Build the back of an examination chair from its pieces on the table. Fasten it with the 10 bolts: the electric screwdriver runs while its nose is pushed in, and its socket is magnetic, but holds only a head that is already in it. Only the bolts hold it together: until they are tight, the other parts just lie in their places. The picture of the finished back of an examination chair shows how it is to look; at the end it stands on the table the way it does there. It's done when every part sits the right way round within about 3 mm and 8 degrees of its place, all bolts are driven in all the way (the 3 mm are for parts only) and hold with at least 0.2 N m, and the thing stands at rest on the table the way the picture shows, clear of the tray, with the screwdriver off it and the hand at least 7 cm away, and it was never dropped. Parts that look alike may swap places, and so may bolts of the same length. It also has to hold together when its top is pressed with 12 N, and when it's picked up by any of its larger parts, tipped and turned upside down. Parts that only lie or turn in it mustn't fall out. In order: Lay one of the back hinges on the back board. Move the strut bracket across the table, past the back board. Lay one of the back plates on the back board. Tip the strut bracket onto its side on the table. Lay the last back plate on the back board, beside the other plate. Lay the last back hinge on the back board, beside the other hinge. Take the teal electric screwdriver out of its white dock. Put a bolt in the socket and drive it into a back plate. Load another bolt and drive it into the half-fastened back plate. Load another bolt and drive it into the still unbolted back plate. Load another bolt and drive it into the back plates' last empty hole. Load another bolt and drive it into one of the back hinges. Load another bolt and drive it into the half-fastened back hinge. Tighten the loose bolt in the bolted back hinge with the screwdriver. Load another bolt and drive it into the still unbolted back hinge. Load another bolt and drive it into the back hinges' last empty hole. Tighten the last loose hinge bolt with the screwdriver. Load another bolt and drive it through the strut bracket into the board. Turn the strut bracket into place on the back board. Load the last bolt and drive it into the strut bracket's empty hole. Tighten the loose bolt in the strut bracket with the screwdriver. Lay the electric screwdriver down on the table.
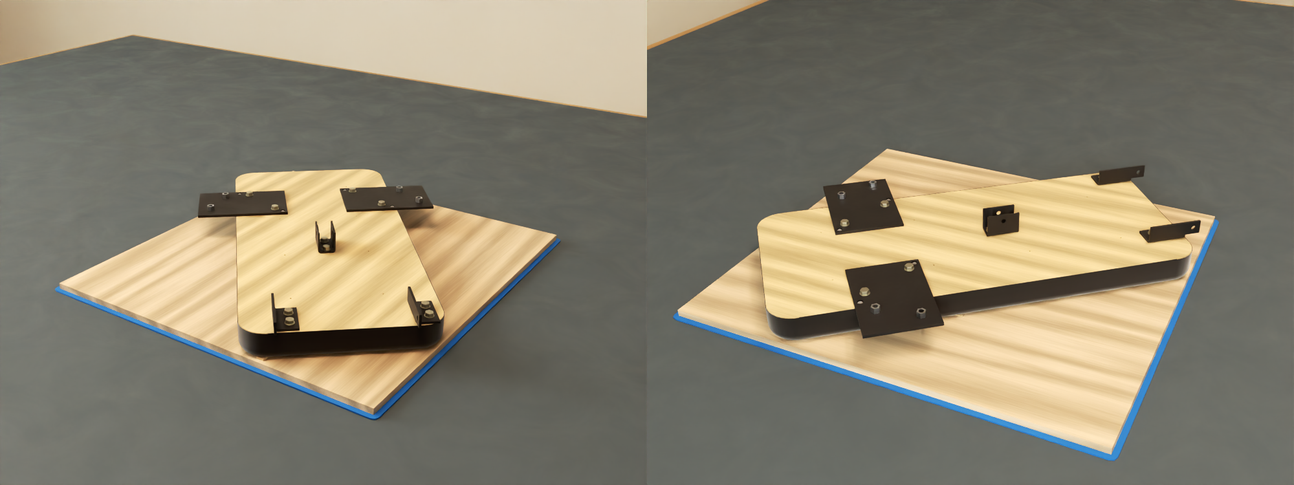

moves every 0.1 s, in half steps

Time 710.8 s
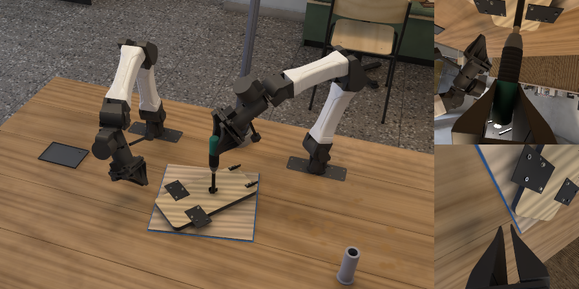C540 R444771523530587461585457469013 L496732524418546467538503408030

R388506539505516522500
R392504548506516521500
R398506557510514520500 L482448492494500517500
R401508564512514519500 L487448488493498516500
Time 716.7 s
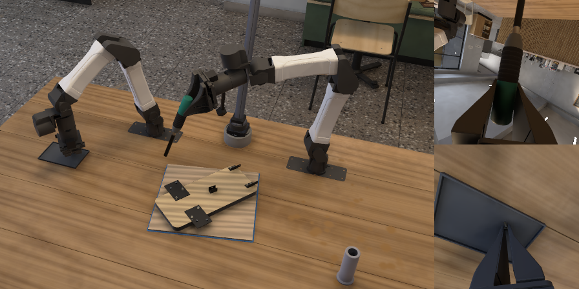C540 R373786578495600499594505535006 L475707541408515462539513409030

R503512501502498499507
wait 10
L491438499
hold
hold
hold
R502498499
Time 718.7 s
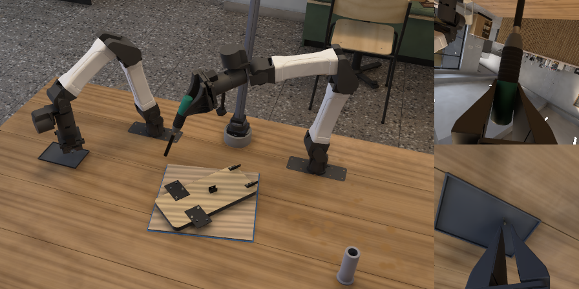C540 R374782579496600499594504533011 L475707541408515462539513409030

R503472514497532508500
R514478523497554508500
R522480528497574508500
R529482529497590508500
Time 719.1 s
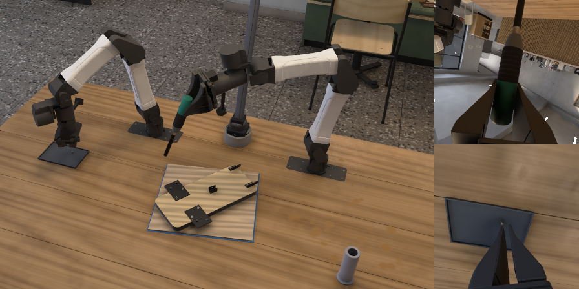C540 R376778582490600499599510494008 L475707541408515462539513409030

R530486527495596509500
R528490521492598507500
R526492515492598507500
R519492510493600509500
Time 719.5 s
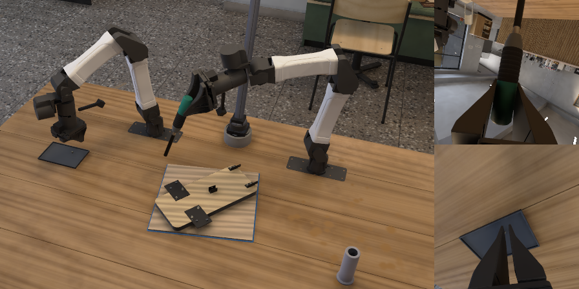C540 R381777584486599501573511433008 L475707541408515462539513409030

R515494505493600509500
R509498501490598508500
R506502498492598507500
R498504494492598507500
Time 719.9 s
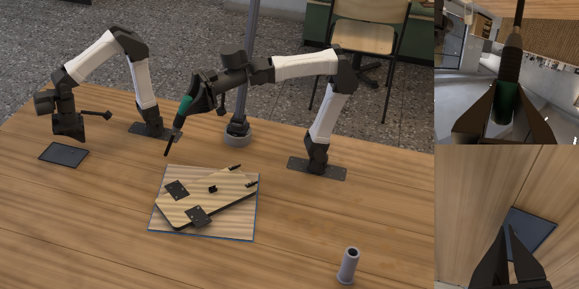C540 R383777583484599505514508401008 L475707541408515462539513409030

R491508493494598507500
R483510494494598507500
R474512495495598509500
R466512497495598509500
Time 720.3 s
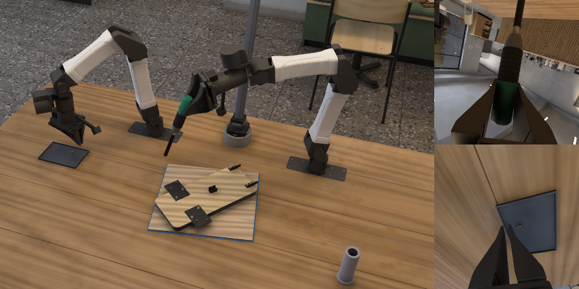C540 R379778581484598510450501414008 L475707541408515462539513409030

R461514499495598509500
R458516502497592508500
R459514506499578507500
R469512508499558507500
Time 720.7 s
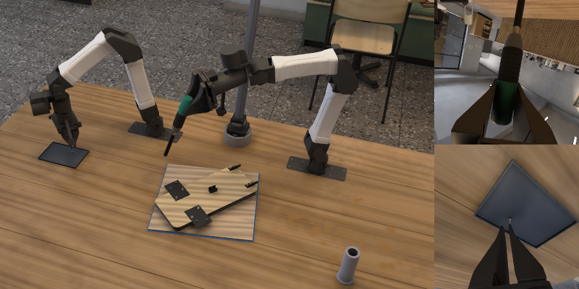C540 R373781581487598515411495455008 L475707541408515462539513409030

R480508508500536504500
R487506505501518502500
hold
hold
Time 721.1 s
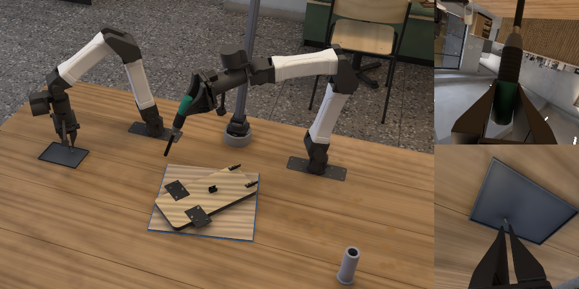C540 R371782581488598516406494465008 L475707541408515462539513409030

R493502505
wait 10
R496506506
R499514507504504498500
R499524509
R499532509
R502532510
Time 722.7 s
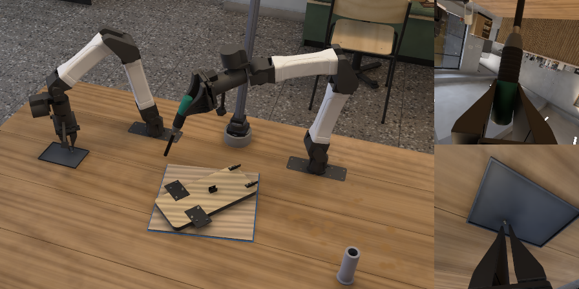C540 R371784582488598516406494466008 L475707541408515462539513409030

R502526510
R502520510
R501514508504502498500
hold
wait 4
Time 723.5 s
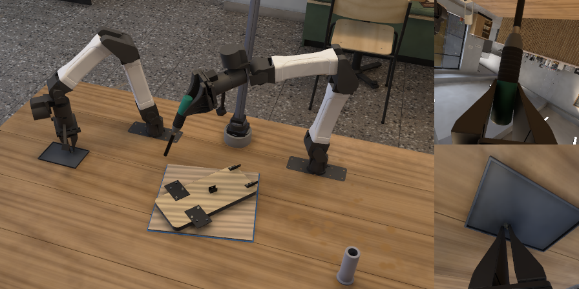C540 R371786582488598516406494466008 L475707541408515462539513409030

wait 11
R501512508503500497500
hold
hold
R501512508504500498492
hold
hold
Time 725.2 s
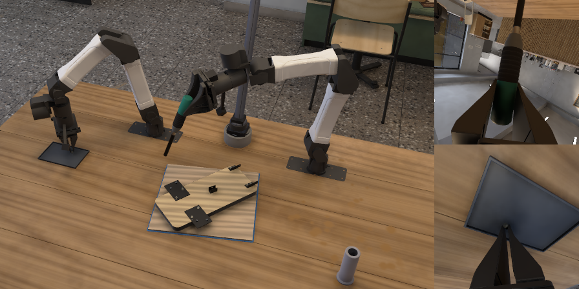C540 R371786582488598516406494466000 L475707541408515462539513409030

hold
hold
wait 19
R505510507503500497500
R504488498500498500500 L497444499
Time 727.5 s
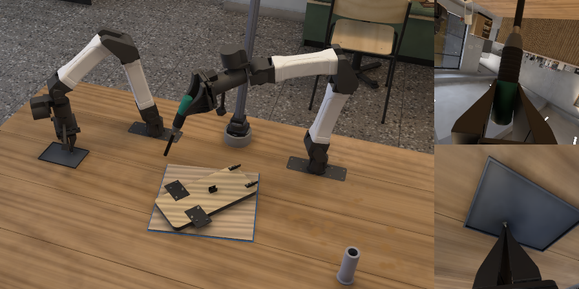C540 R371786582488598516406494466001 L475707541408514462539513409030

R503462486496498502500 L503450501499498520500
R511454469490494502500 L496462502
R523458450484490502500 L488474498499498518500
R534470425475486502500 L486476497
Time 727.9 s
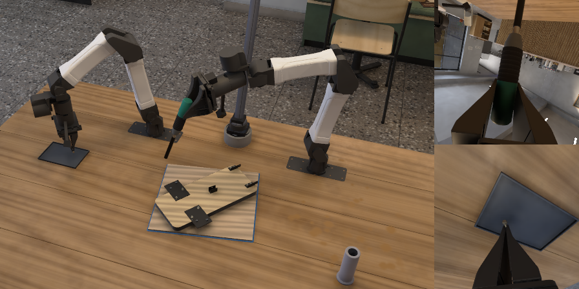C540 R375780575488599509408493462001 L474710541409515462540513409030

R547480408468482500500 L483474496
R566488402464478497500 L483474496
R582490404463476494500 L484474498499500518500
R588488408464474491500 L486468497
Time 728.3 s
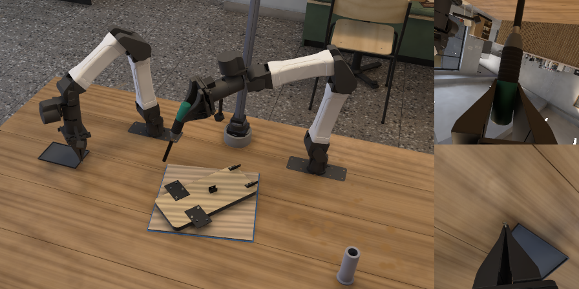C540 R388778557493599485414486451001 L473713540409515462540513409030

R592484413466474490500 L488462498
R595482420465474488500
R599482430464474486500
R601478441466474486500
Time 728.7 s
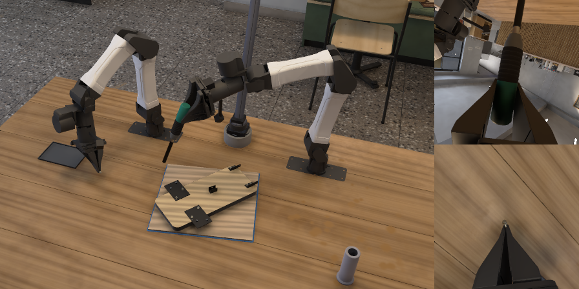C540 R407776542506593463423481439001 L473714540409515462540513409030

R604474449467472483500
R609470460469470482500
R611470470470470480500
R613470480472470479500
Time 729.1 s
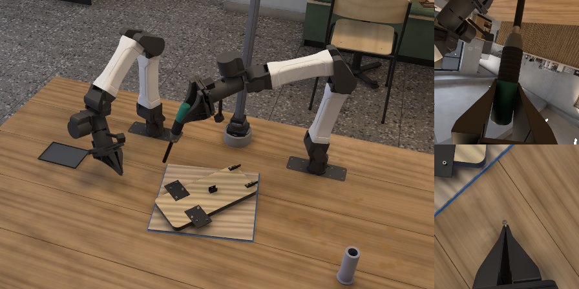C540 R428771535527582450433478429001 L473714540409515462540513409030

R614468488473470476500
R613468497475468476500
R612466504475468476500
R597470510479470476500
